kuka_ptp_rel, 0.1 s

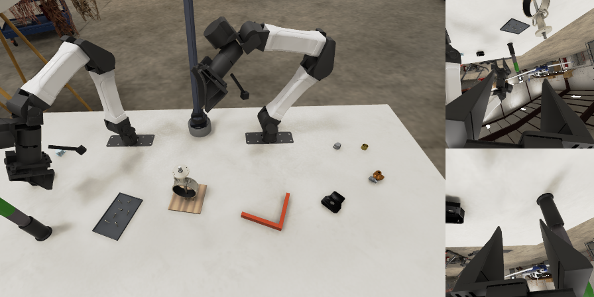R joints -28 -9 117 41 95 18, 343 -455 115, 41 -32 -85, 72 68 9, 59. L joints 81 -33 111 48 115 -13, 181 57 271, 53 -66 -53, 84 34 43, 74. Camera 752 130 717, -66 -3 -75, 0 100 -3

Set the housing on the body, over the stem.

R: PTP_REL {A1 -1.50, A2 0.00, A3 0.60, A4 0.13, A5 1.37, A6 1.75}
